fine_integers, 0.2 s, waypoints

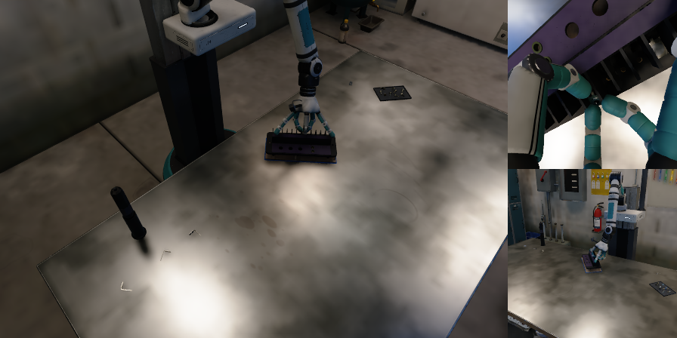R 589 44 57, 27 -34 -90, -58 69 -44, 19, tips 0 -15 132, 107 -38 133, 10 15 133, -10 15 133, -107 -33 135. Base. Camera 1128 -772 973, -46 46 -76, 71 70 -1
58938,4386,5733,-9952,27522,-6330,1857,0,-1549,13162,10709,-3803,13317,1024,1509,13289,-1021,1498,13301,-10655,-3317,13524,0,0,0

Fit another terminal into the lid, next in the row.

59017,4249,5932,-9723,26893,-7631,2013,0,-1795,13157,10646,-3761,13402,1205,1573,13218,-1219,1674,13241,-10741,-3314,13435,14,-11,-5
